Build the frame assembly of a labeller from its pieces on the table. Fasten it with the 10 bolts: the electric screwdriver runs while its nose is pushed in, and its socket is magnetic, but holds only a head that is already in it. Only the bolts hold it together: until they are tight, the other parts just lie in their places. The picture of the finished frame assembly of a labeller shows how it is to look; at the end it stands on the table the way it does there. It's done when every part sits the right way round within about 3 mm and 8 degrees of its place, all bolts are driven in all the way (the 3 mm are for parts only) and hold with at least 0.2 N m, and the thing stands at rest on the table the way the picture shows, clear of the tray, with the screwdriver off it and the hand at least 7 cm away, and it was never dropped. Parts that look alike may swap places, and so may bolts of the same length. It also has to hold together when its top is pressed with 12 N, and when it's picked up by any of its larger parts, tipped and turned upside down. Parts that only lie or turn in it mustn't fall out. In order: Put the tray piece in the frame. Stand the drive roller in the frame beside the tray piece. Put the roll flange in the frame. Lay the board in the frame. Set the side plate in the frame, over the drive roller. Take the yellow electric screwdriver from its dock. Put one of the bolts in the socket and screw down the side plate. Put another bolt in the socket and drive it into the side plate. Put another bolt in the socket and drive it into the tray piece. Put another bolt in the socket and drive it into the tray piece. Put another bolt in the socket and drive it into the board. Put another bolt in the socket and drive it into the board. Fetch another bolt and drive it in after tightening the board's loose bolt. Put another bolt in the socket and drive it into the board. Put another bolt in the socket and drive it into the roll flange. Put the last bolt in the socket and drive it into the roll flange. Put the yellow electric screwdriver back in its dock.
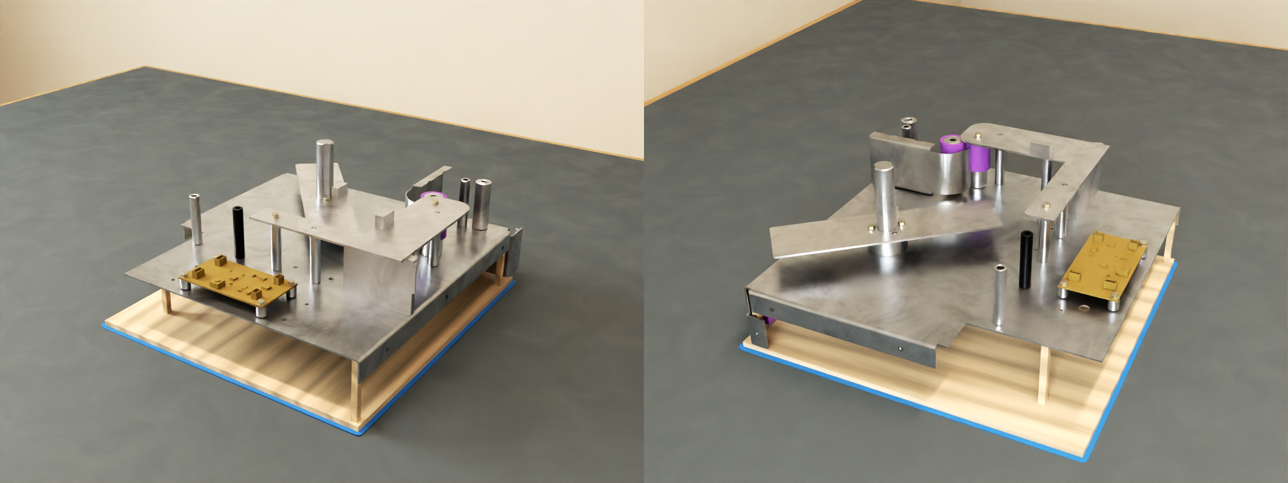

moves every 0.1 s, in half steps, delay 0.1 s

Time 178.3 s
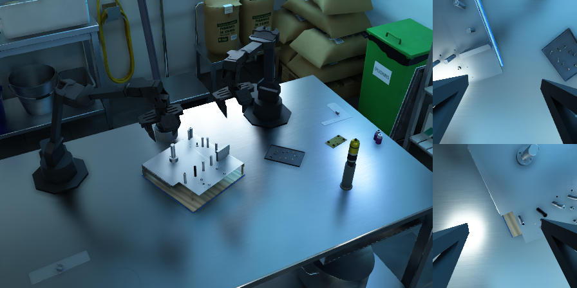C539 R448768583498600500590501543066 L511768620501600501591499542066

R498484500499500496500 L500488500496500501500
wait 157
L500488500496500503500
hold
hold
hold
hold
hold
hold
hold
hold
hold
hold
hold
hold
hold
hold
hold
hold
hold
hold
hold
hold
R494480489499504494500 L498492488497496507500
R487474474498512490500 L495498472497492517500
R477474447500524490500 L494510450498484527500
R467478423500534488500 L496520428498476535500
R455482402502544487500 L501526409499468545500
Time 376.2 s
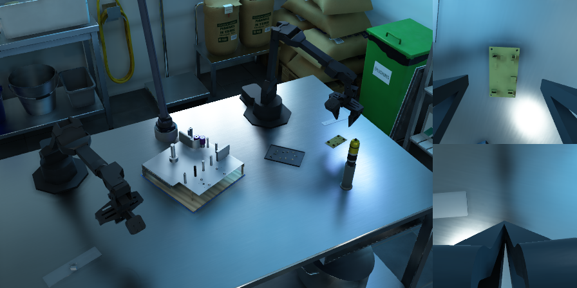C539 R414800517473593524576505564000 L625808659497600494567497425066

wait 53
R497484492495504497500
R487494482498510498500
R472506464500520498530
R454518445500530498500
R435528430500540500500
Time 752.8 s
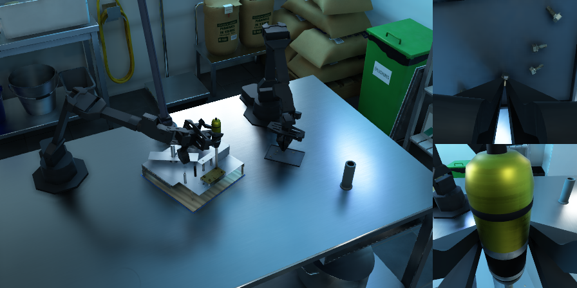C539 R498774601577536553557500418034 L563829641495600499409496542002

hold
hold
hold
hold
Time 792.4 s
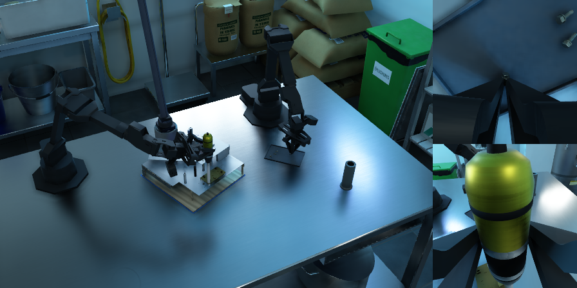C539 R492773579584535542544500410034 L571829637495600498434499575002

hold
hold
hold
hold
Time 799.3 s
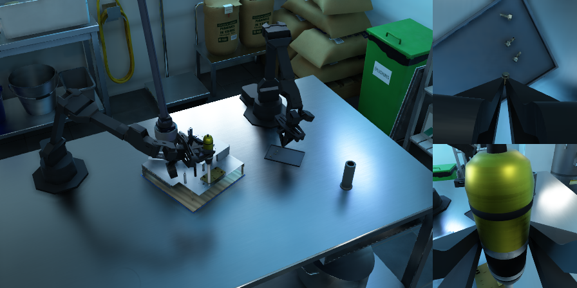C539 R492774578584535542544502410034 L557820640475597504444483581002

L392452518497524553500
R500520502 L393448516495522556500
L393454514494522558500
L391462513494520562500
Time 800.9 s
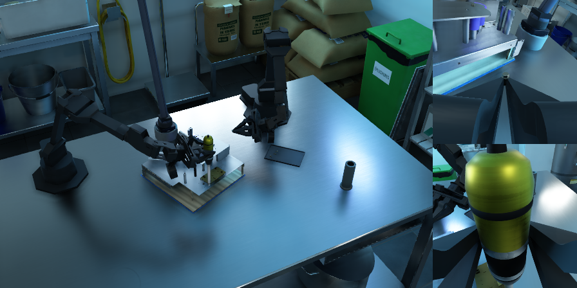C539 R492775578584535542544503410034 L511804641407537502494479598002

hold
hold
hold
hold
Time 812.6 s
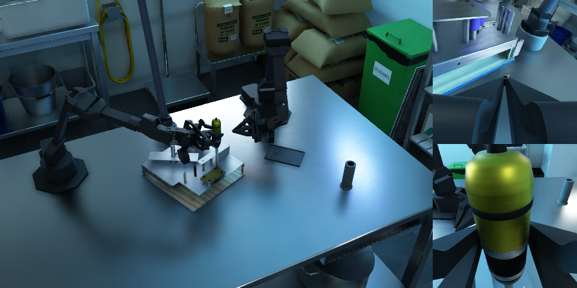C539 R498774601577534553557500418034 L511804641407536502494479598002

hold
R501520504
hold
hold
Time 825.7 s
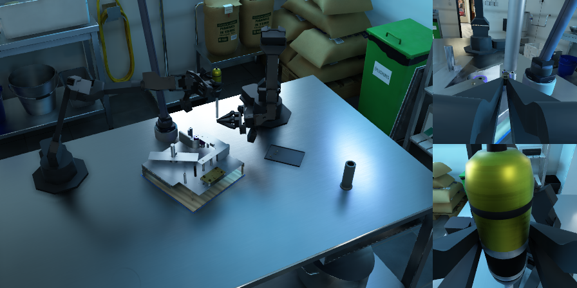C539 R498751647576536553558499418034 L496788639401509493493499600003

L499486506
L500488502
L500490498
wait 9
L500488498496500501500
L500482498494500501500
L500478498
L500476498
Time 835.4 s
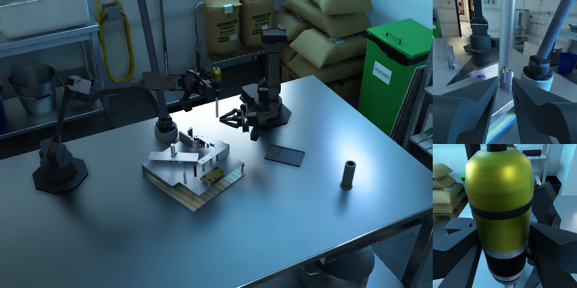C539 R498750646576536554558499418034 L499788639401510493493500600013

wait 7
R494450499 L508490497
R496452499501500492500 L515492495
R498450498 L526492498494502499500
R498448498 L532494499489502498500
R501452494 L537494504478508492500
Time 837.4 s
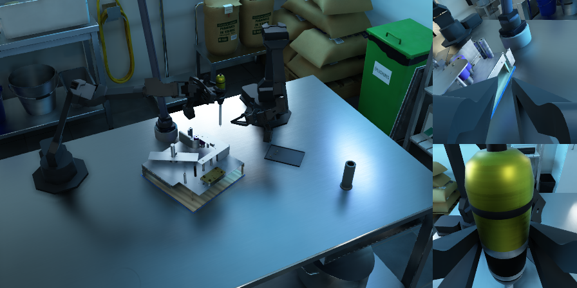C539 R503751628577538552556499417034 L511797647409539509530551581013

R518492355503506493500 L537528514427550464500
R511492360503506491500 L540528509429554465500
R505494371 L545526504429556465500
R500504391505502491500 L549528500431558465500
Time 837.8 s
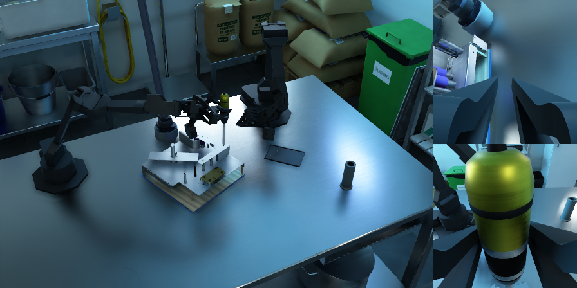C539 R506757605578538549553500415034 L517803650421560515560567544013

R497514409 L554530495433560467500
R496516438 L555532491437562466500
R498518462505502493500 L558534486440564468500
R496508489505500493500 L560538484442566469500
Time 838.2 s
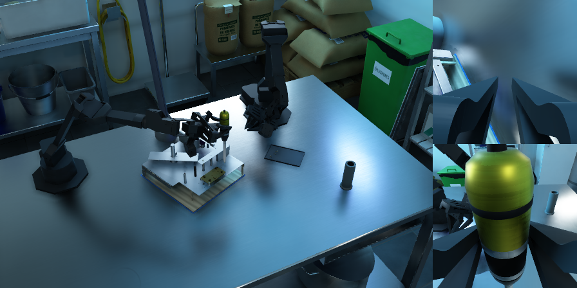C539 R505763592579536549553499415034 L525810650439577516578562498013

R497492505503500491500 L560540482446568471500
R494474513502500489500 L562540481450572470500
R494458513500500488500 L562538481455574471500
R494448513 L562536481458576471500
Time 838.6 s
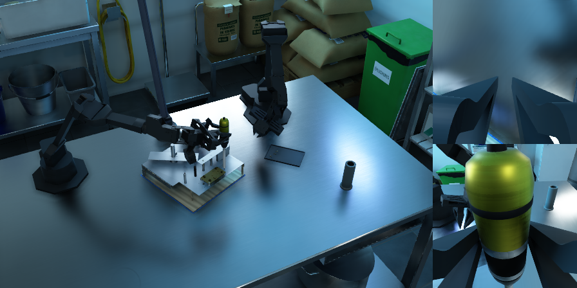C539 R505768592579535549553500415034 L535816648458590513576543451013

L561532479461576472500
R493438509 L559526478465578472500
L557522476467580471500
L553518475469578473500
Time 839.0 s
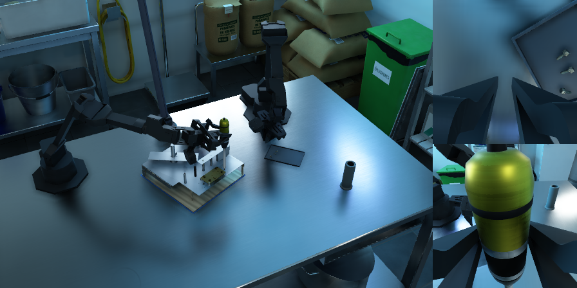C539 R505768592579535550553500415034 L544821645477597508550519416013

L548514474473574474500
L535508480481552481500
L520504486490530490500
hold
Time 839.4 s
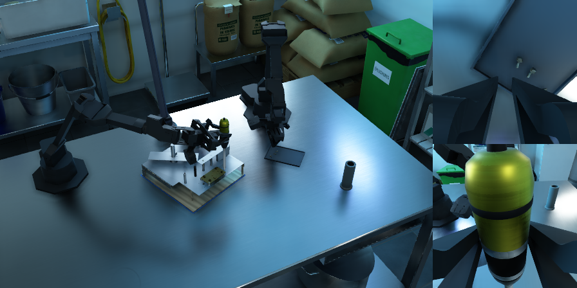C539 R505768592579535550553500415034 L551823642490599502521504402013

hold
hold
hold
L505498493495508497500
L510498490493520493500
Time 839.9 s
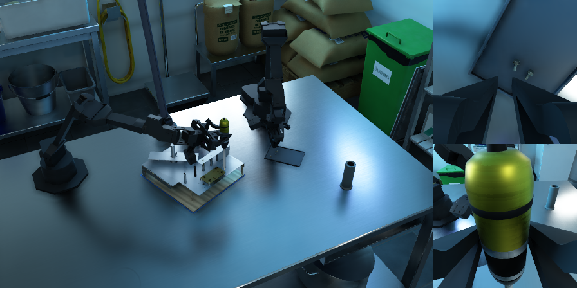C539 R505768592579535550553500415034 L551823642490600502519504402013

L512498488490526491500
L510498488493524493500
L506496489493514495500
L504492489
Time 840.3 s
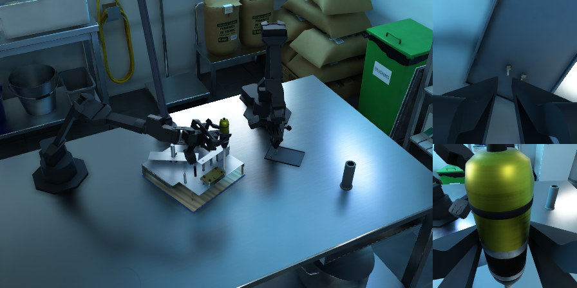C539 R505768592579535550553500415034 L553824641494600500507500400013

L500490490496500499500
L500490490
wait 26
L500490490496500501500
hold
hold
hold
hold
hold
hold
hold
hold
hold
hold
hold
hold
hold
hold
hold
hold
hold
hold
hold
hold
hold
hold
hold
hold
hold
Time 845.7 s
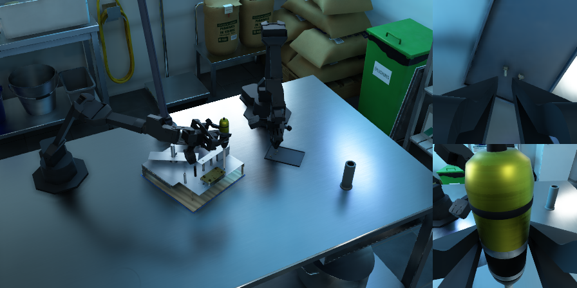C539 R505768592579535550553500415034 L553823640494600499507500400013

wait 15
L501494494496500501487
L501502496498500500500
L502512498
L502518500
L502522500
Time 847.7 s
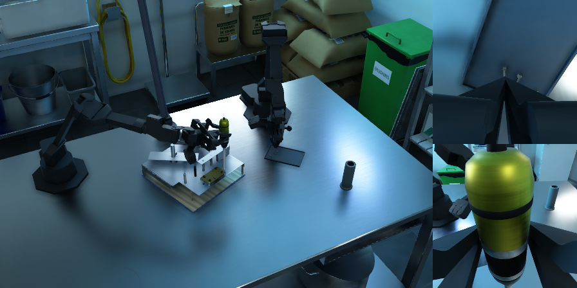C539 R505768592579535550553500415034 L553824640494600499507499400000

L502518500
L502514500500498500500
L506508499
L510504496
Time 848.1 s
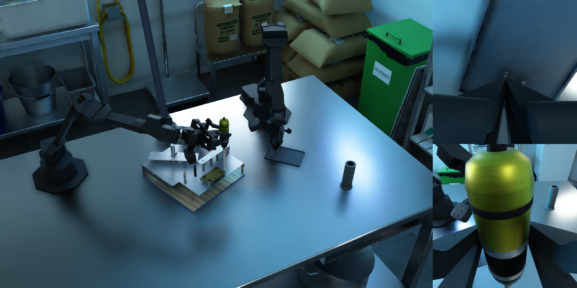C539 R505768592579535550553500415034 L553827640494600499507500400000

L515498491498500498500
L518494487496500499500
L522494486
L522494486
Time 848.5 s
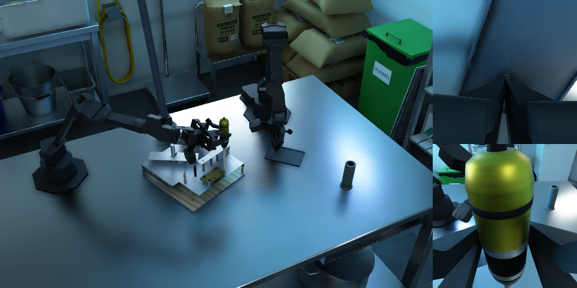C539 R505768592579535550553500415034 L554828640494600499507500400000

L522494488
L520494488
L519492491
L517488491
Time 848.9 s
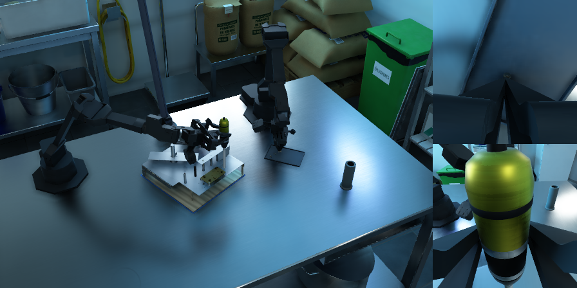C539 R505768592579535550553500415034 L558828640494600499507499400000

L510480490494500499500
L506470487494500499514
L500462486492502499513
L496458487
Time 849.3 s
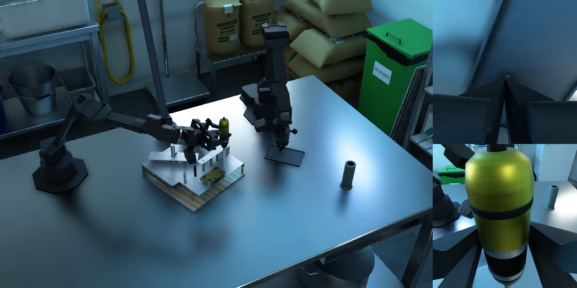C539 R505768592579535550553500415034 L559827640494600499507499400004

L494462489
L494470489
L496482490
L499490492496500499500
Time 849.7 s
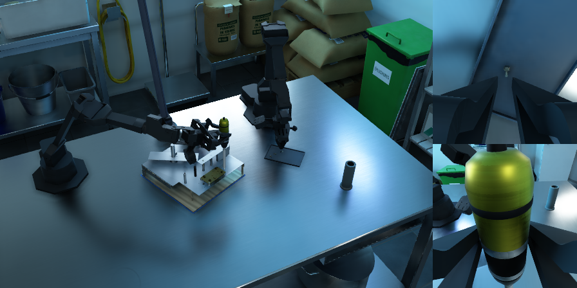C539 R505768592579535550553500415034 L558823640494600498507499400013

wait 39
R495444505
R497458505501500492500 L501498496498500500500
R499474504501500494500 L502506498500498500500
R501482504501500496500 L502514498
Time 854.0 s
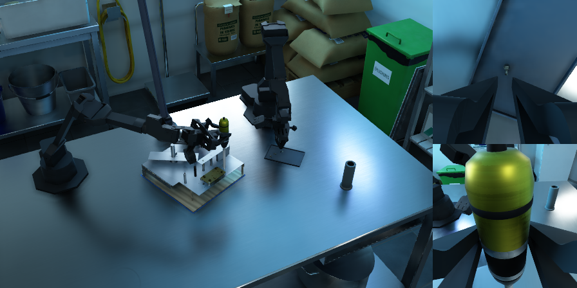C539 R505768593580535550553500415034 L558823640494600498507499400013

R501488506 L504520497500496500500
R501488506 L504522497
R501488508 L504520497
R501484508 L504516497
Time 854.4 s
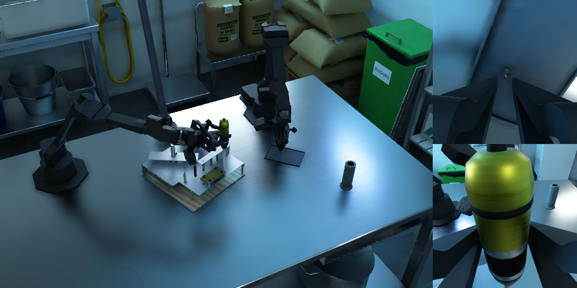C539 R505769593579536550553500415034 L558827640495600499508499400013

L502512498
R501478508 L502508498
L502506500
R501476506
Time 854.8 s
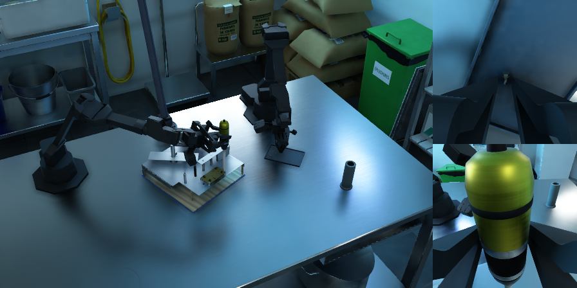C539 R505770593579536550553500415034 L558829640495600499508499400013

hold
L501498496
L501494492498500498500
L501492492
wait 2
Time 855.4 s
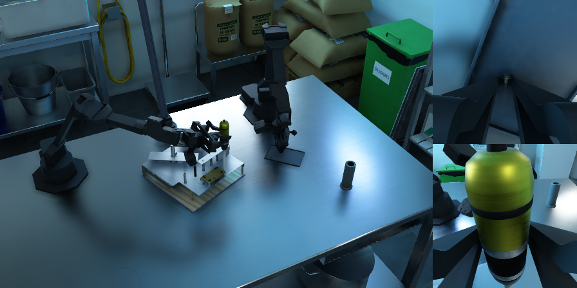C539 R505771593579536550553500415034 L558829640495600499508499400013

L501492492496500501500
hold
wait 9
L503492491496500499487
hold
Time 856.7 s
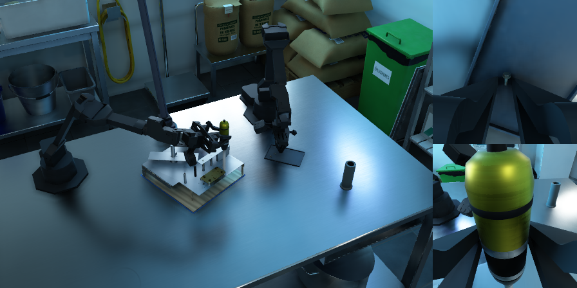C539 R505771593579536550553500415034 L558829640495600499508499400010

R501474506
hold
hold
R499474506
R499476506
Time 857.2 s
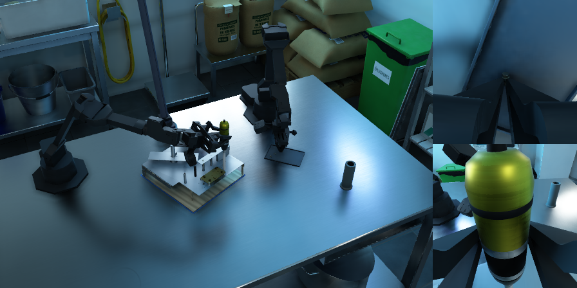C539 R505771593579536550553500415034 L558829640495600499508499400002

R499478506
R501478506
R501478506
R501478506
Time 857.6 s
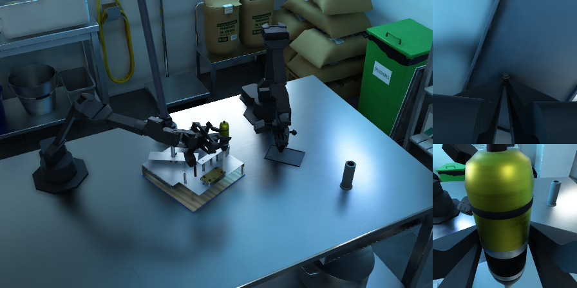C539 R505772593579536550553500415034 L558829640495600499508499400002

R501480504
R501482504
R501484504
hold
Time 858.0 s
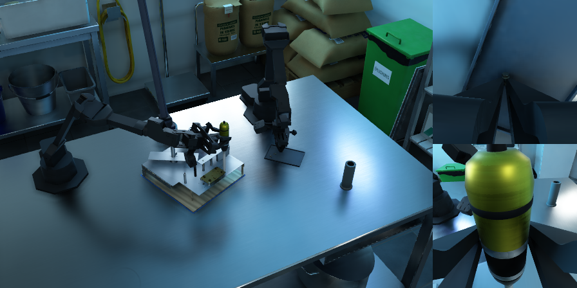C539 R505772594579535550553500415034 L558829640495600499508499400002

R501486504
hold
hold
hold
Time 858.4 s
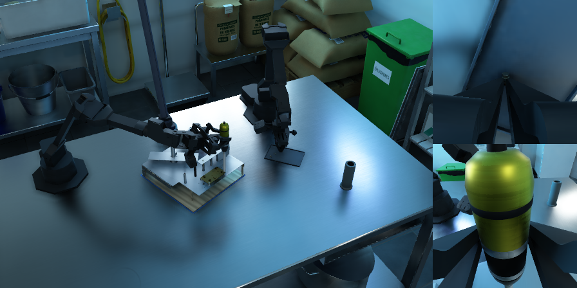C539 R505773594579535550553500415034 L558829640495600499508499400002

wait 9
L501490492
R500480500 L500480490
R500484500501500496500 L500468488494500501500
R500494500502500498500 L498456486494498501500
R502506498500500500500 L494450487492494503500
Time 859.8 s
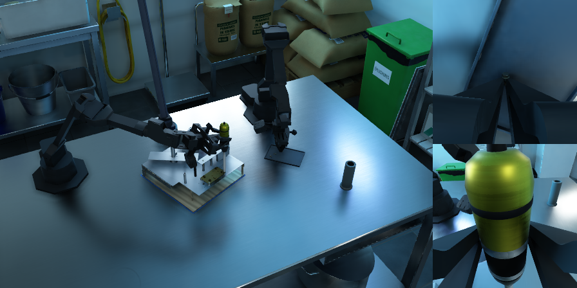C539 R505774594579535550553500415034 L558828640494600499508500400002

R502514498500500502500 L483456495497482509500
R500520500 L470468503505468515500
R500518500 L456484514516450522500
R500518500498500502500 L443498524525438526500
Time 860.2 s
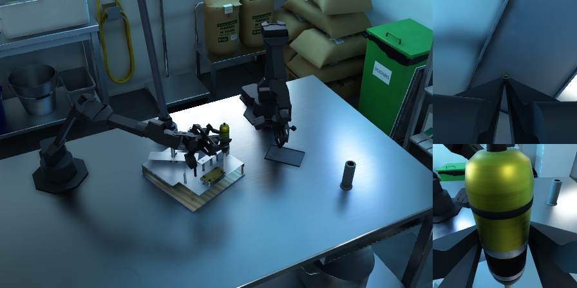C539 R505774594579535550553500415034 L555824641489599501519503402002

R500518500 L435502525529428529500
L431502524532426531500
L429498522536424530500
L428492518538426530500
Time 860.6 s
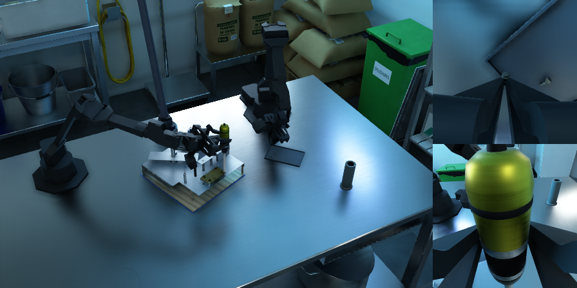C539 R505774594579535550553501415034 L546824645472596509554524419002

L430486516542426529500
R500518500 L429482514543428529500
L431478512545430529500
L432474507547432528500
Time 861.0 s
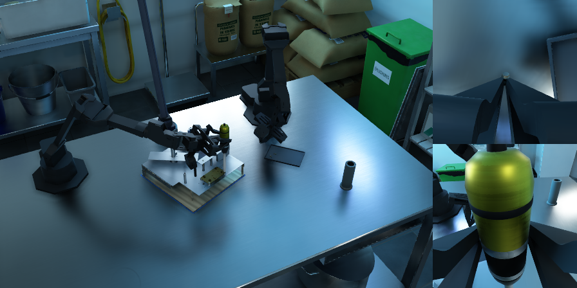C539 R505774594579535550553501415034 L535822648453587514576548456002

L434472505549434528500
R500518500 L435468501553434527500
L437464499556436529500
L439462496556438529500
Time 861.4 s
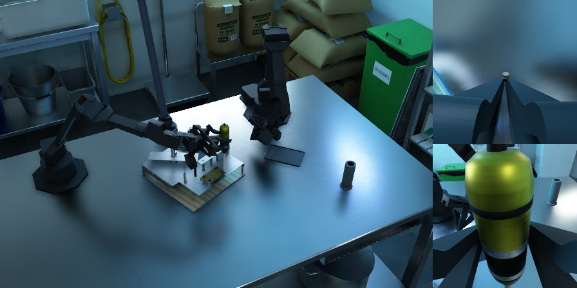C539 R505775594579535550553501415034 L525818648435574516576565503002

R500518500 L442458494558442531500
L443456489560444530500
L447454487562446532500
R500518500 L451454484562448532500
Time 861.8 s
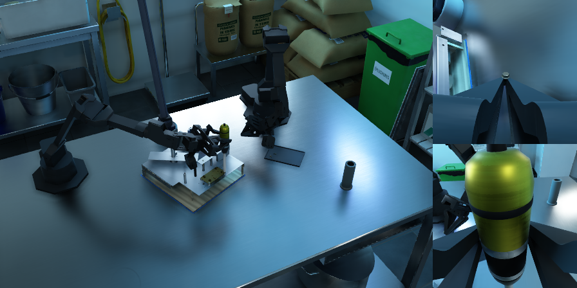C539 R505775594579535550553501415034 L517812647420558513556567549002

L458452481562452532500
L464454478558456531500
R500518500 L475464482545468525500
L484474487529480515500
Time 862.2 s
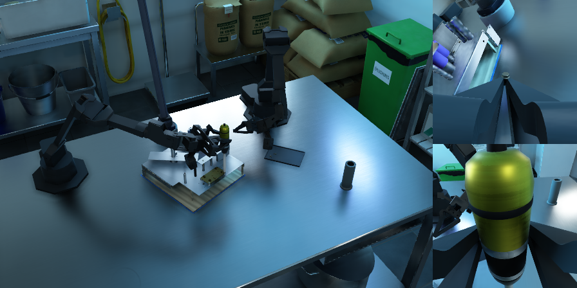C539 R505775594579535550553500415034 L510806644409541507529550582002

hold
R500518500 L497488494502496502500
L499492496496500501500
R500518500 L499492496
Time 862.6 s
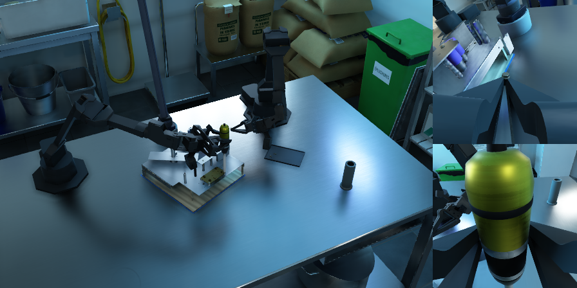C539 R505775594579535550553500415034 L509804643407536505522543587002

hold
R500518500
hold
R500518500
